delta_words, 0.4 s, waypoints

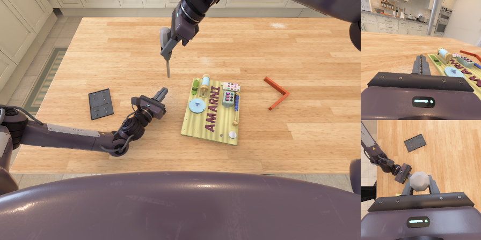R -49 350 445, -57 82 0, 0 0 100, 34. L -67 544 423, 50 5 86, 86 -9 -50, 2. Base. Head 0 62. Camera 622, 0 89 46, 100 0 0

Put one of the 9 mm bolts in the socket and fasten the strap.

R up 1 close 10 L right 12 up 2 near 1 tipaway 5 tipleft 3 close 2 B500500500 E500499
